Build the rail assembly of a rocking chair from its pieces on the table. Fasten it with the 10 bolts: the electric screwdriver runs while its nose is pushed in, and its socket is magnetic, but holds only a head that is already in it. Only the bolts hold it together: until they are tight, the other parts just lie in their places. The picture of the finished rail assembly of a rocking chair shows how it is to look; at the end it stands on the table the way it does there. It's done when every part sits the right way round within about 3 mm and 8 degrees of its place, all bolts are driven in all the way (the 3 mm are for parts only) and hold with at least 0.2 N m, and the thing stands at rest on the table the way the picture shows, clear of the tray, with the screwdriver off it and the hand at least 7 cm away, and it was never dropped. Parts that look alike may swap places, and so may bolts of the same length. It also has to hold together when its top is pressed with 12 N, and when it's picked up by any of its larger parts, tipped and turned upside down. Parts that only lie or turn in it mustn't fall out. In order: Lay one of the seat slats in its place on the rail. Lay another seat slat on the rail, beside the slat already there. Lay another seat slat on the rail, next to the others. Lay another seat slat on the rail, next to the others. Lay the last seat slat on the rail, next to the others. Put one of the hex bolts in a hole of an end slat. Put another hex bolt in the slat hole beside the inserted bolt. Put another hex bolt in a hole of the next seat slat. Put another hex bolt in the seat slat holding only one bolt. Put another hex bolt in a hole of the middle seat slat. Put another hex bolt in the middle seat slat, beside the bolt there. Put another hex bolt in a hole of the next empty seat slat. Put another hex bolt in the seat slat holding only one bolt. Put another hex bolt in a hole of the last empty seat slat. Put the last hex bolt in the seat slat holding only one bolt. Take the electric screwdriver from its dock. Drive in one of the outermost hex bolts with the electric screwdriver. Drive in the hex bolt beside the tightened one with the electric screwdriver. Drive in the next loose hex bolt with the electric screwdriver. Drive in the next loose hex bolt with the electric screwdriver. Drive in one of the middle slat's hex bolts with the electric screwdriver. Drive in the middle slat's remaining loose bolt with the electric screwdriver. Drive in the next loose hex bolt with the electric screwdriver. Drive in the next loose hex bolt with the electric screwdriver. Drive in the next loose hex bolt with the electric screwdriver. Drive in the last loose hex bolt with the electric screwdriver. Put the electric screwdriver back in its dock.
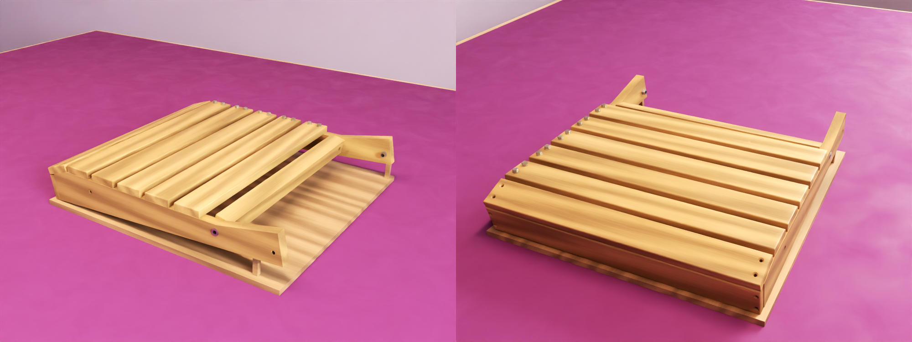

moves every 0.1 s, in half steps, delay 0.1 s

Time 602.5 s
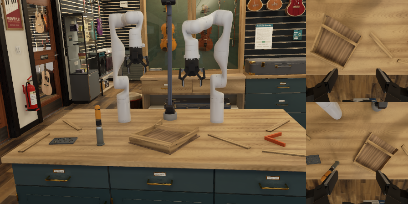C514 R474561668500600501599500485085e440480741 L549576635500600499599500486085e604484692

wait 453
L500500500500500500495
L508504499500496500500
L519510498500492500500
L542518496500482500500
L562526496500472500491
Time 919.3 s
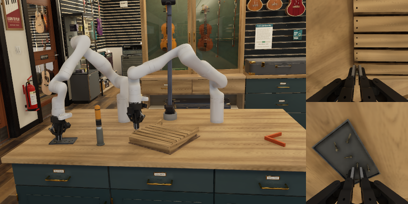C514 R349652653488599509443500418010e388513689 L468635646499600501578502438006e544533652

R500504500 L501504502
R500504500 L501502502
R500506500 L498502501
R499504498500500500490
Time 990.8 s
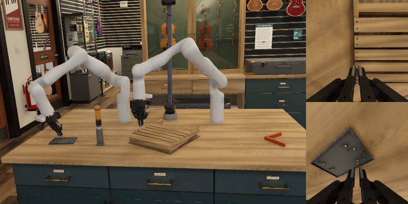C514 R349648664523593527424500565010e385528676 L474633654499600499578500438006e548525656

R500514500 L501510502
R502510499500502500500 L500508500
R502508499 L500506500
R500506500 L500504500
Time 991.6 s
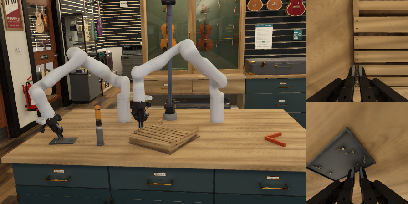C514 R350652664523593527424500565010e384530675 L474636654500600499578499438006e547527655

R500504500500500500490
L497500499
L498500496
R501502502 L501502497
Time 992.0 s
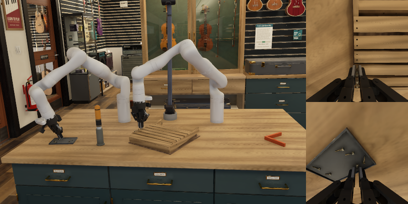C514 R349652664523593527424500565002e384530675 L474636654500600499578499438006e547527655

L503502501
hold
L501500502
hold
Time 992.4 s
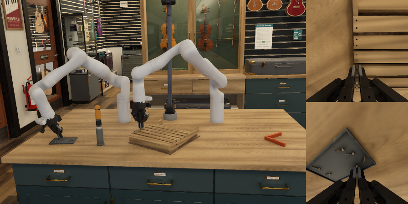C514 R349652664523594527424500565002e384530675 L474637654500600499578499438006e547527655

L500502500
hold
hold
hold
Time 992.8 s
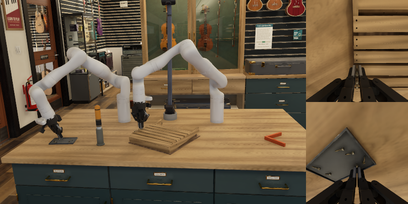C514 R349652664523594527424500565002e384530675 L474637654500600499578499438006e547527655

hold
hold
hold
hold
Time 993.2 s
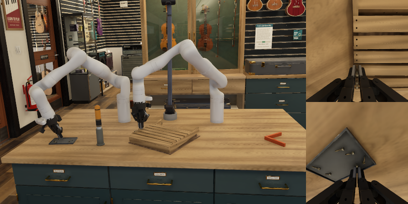C514 R349652664523594527424500565002e384530675 L474637654500600499578499438006e547527655

hold
hold
hold
hold
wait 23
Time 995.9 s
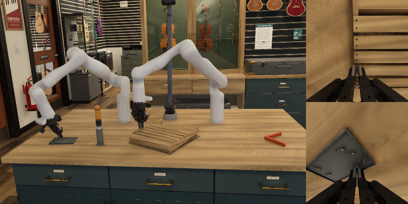C514 R349652664523594527424500565002e384530675 L474637654500600499578499438006e547527655

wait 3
R500496500 L498502501
R500488500 L497506499
R500466500498498501500
R503444501497496499500 L500504500500500500508
R516428506493486499500
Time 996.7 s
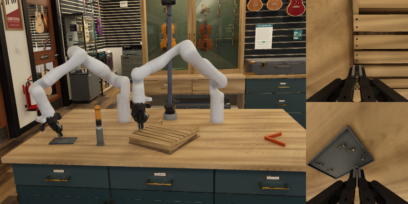C514 R350646664523594526423501564002e386526677 L474638654500600499578499438006e546528655

R533424516488476497500
R543422518484468498500
R544428520486466498500
R543438518485464496500
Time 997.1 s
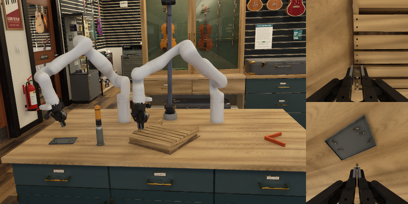C514 R357631668519596521412507546002e395509688 L474638654500600499578499438014e546528655

R541444519485466496500
R543448518486466498500 L500498500
R545454517488464499500 L499496498
R546460515488464499500 L499484498
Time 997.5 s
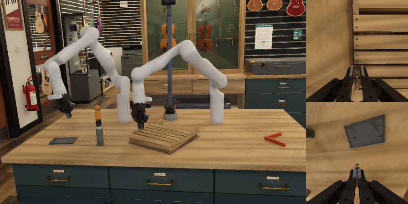C514 R365621671516597516404512524002e401500697 L474638654501600499578499438014e547528655

R545464513488464499500 L500472500
R545468513488464499500 L492462506497504503500
R547472512490464498500 L484458514495510509500
R545478513492464497500 L471462528490516517500
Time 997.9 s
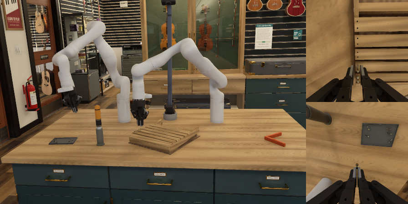C514 R374614673513598512401514497002e410491708 L473632655499600498577500436014e548525656

R545480513492462497500 L463474534486520524500
R546484510492462497500 L462486541483524525500
R547484507493464499500 L462486541481524526500
R546488506493464499500 L461484544481524526500
